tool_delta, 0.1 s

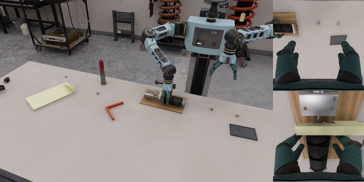R 209 878 1125, 1 100 1, 35 -1 94, 83, tips 18 -50 131, 19 50 131, -19 49 131, -19 -50 131. L 494 608 997, 0 100 0, 94 0 -35, 112, tips 19 66 131, 19 -66 131, -19 -66 131, -19 66 131. Base. Camera 929, 0 59 81, 100 0 0

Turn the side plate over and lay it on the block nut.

R500501467500500500508t500496500i500505500m500505500r500496500 L500500500t500500500r500500500
